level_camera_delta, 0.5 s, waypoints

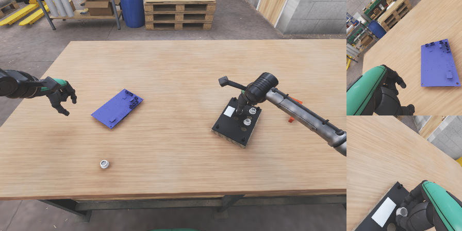R 269 479 439, 0 100 0, 42 0 91, 6, tips 15 31 125, 15 61 126, 6 44 65, -10 42 57, -22 41 52. L -351 402 377, 1 100 0, -6 0 -100, 24, tips 15 -20 125, 15 -74 125, 6 -43 74, -10 -40 66, -21 -39 60. Base. Head -1 42. Camera 516, 0 77 64, 100 0 0

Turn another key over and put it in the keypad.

R500505499500500500494t501508498i501493497m500500500r500500500l500500500 L500500500500500500499t501500500i500500500m500500500r500500500l501500500
